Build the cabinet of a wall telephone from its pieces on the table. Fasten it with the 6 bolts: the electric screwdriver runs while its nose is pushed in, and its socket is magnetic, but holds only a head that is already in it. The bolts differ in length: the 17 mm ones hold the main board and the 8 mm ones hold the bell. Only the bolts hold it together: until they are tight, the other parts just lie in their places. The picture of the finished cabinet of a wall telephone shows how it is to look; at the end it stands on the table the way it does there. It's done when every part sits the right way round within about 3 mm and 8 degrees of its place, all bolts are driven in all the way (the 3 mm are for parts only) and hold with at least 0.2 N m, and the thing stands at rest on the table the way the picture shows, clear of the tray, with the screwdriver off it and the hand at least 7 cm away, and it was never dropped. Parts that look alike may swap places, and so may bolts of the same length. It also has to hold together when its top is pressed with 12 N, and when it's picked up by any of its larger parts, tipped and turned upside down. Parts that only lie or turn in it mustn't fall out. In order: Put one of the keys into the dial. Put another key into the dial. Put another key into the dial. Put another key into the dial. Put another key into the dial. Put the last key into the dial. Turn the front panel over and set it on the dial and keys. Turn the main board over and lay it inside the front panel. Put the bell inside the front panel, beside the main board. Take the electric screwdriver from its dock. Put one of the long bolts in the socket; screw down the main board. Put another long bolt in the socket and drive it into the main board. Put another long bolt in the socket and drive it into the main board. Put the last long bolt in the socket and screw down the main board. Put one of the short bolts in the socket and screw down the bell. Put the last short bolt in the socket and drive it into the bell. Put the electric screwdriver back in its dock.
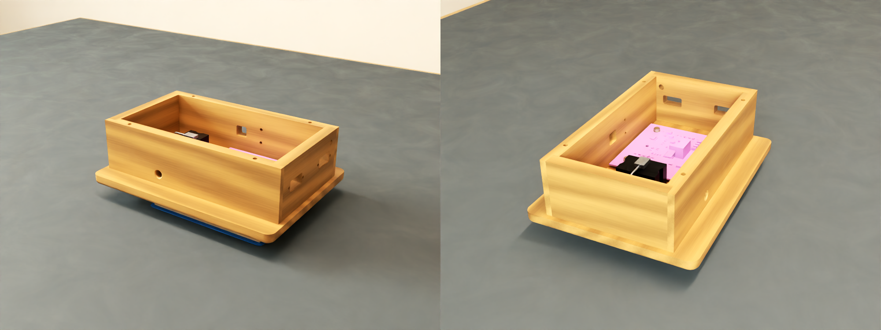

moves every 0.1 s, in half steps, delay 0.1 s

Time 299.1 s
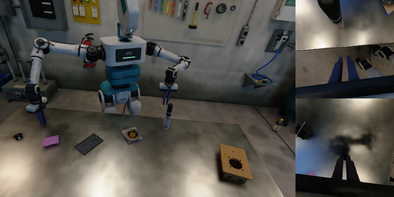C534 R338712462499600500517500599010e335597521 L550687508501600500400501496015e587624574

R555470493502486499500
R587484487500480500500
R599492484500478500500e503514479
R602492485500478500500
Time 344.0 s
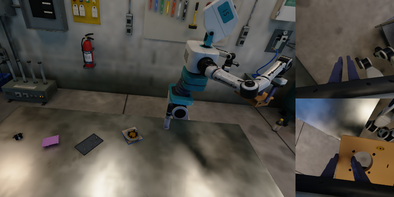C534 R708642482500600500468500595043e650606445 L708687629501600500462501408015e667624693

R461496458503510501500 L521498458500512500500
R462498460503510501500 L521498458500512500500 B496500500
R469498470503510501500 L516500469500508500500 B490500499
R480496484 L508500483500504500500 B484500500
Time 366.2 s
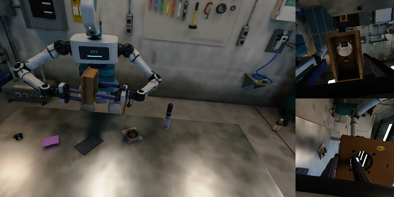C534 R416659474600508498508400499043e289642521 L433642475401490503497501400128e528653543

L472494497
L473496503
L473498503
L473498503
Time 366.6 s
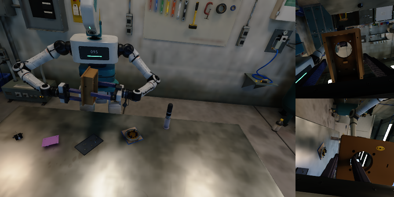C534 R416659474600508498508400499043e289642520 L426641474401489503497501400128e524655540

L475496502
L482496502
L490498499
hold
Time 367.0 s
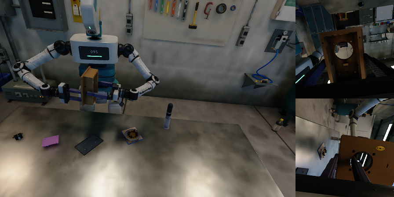C534 R416659474600508498508400499043e289642520 L422640474401489503497501400128e523656539

hold
L501500502500500500460
L501500502500500500460
L500500500500500500460
hold
L498500501500500500460
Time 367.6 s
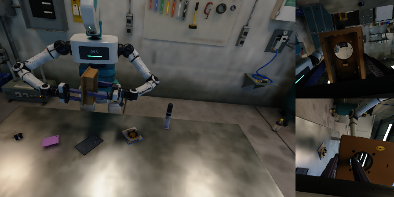C534 R416659474600508497508400499043e289642521 L422640474401489503497501400115e523656539

R501500502 L500500500500500500490
L500500500500500500490
L500500500500500500490
hold
R501498502
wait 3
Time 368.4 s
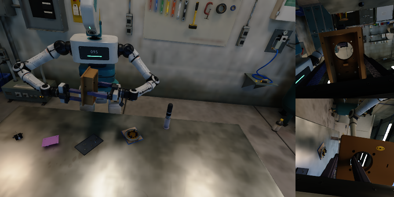C534 R416660474600508497508400499043e289643521 L422641475401490503497501400114e523656539

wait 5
R500498500500498500515
R500498500500498500512
hold
hold
hold
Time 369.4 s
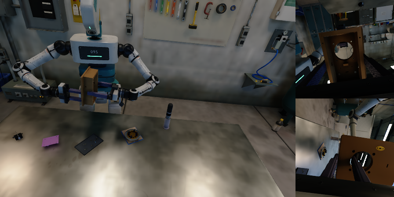C534 R416659474600508498508400499059e289643520 L422641474401490503497501400114e523656539

R500502500
R494502502
R481500500e492502517
R468498502
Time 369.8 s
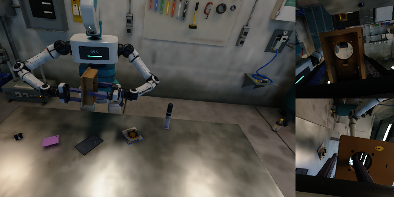C534 R415659474600508498508400499055e288643522 L422641474401490503497501400114e523656539

R459498503e483498532
R461498501
R469500503e489500524
R479500501 L500496500
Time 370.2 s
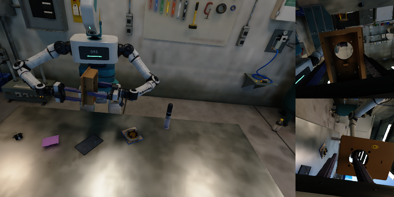C534 R407659475600508498508400499055e285642528 L422641474401490503497501400114e523656539

hold
hold
hold
hold
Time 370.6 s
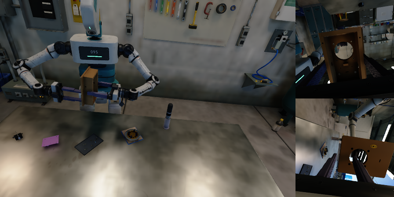C534 R405659475600508498508400499055e284642529 L422641474401490503497501400114e523656539

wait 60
R497500499498500501500 L500500500498500501500
R486502497493498504500e498496504 L515510498491502489500
R473504491488496510500e494494506 L533526493484506475500
R473512480476492522500 L546536487478508466500
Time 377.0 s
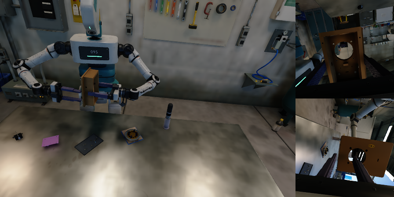C534 R402659474599512499512401504055e284641529 L425643474400500506494495400114e525653537

R481522467464486533500 L551542484475508461500
R483524459457484537500 L555542482472508461500
R481524460457482537500 L557542478474508462500
R480526458457480537500 L555540479475510461500
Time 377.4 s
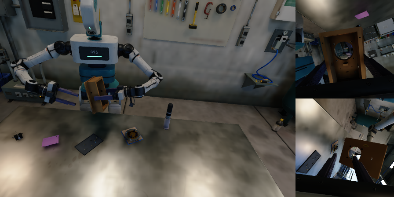C534 R398664466593538503534413535055e286638521 L437653470405531509483478404114e528644533

R484526456459480536500 L555542482474510460500
R484526456462478536500 L557542482475512461500
R483526459462474536500 L562540482478514462500
R480524458463470538500 L564538481480516461500
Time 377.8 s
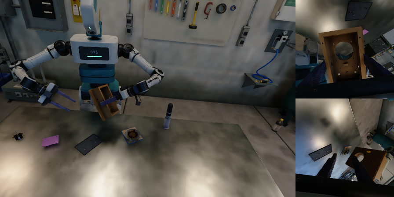C534 R394670457578562503545439565055e292637511 L450663465421560509466469411114e529637528

R479524459465468539500 L564536481480518461500
R479522459469466537500 L564534481481520460500
R480522461473464536500 L564534481483520459500
R479522459476462537500 L563536479484522460500
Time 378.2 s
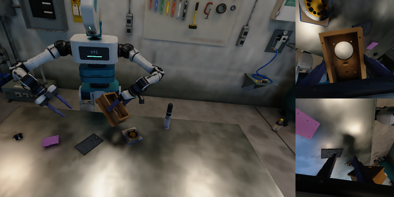C534 R390674449560580504540466585055e298635502 L463670461442581509446470422114e529632525

R478524457478460536500 L563534476485522462500
R478522457480458536500 L561534477487524461500
R476520458482456538500e553470457 L561534480489524460500
R475518457483456537500e551462460 L562534482489524460500
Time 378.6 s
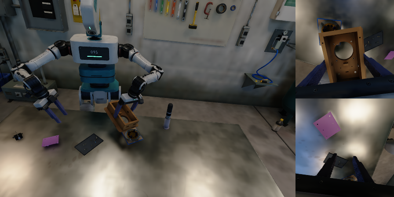C534 R384680438530595505512491599055e312630489 L478679456475597507423485438114e526627519

R475518457485456536500 L562534482489524460500
R476524458488458534500 L548542486491518470500
R479530464490462533500 L531548490494512480500
R485534476492474521500 L518548495
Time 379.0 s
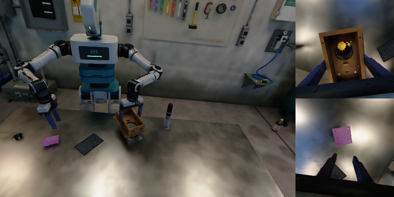C534 R380684430507600503484498599055e321625483 L488687453497600502414499450114e525627518

R494536490495490510500 L505540497499502498500
R499526498497498502500 L500524500
hold
R500500500
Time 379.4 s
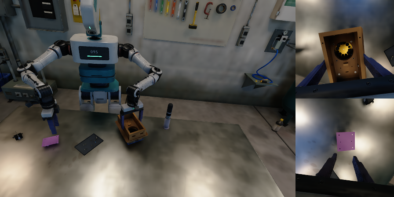C534 R379690428499600500476500597055e325626482 L489695452500600501413501451114e524630519

hold
hold
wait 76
L500500500499500498500
L499506503495500496500
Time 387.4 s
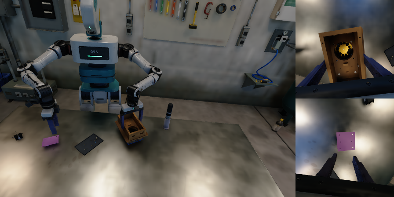C534 R379690428500600500476500597055e325626482 L489695452501600501413501451114e524630519

L498510508491500494500
L498510508487500491500e516498518
L496510505486500493500
L496508505487500494500
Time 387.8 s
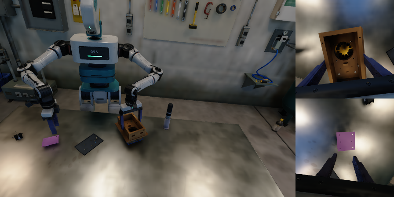C534 R379690428500600500476500597055e325626482 L489698453506599491413501451114e527630522

L496506505490500495500
L498506504
L499504503
L500502500
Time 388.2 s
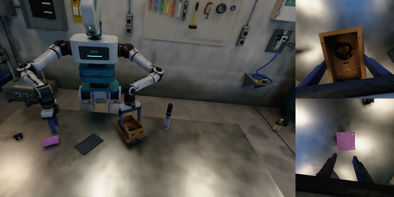C534 R379690428500600500476500597055e325626482 L489699454509599487413501451114e528631524

L501500497
hold
L502496496
L504498495497498499500
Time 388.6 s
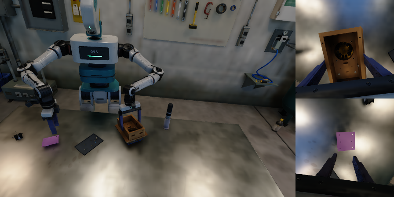C534 R379690428500600500476500597055e325626482 L489700454508599487413501451114e528632524

L506498494
hold
L505500492499500498500
hold
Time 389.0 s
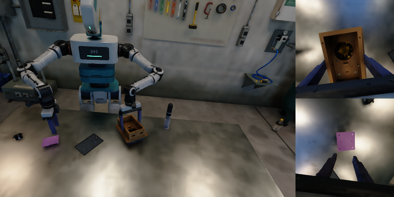C534 R378690428500600500476500597055e325626482 L489700454508599488413501451114e528632523

L504500495496502498500
hold
L504502495497500499500
L504502495500500500500
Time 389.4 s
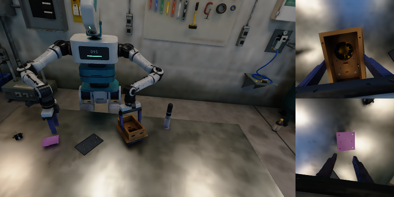C534 R378690428500600500476500597055e325626482 L489700454508599488412501452114e528632523

L504502495500500500500
L505500497501498502500
L505500497
L503500498499498498500
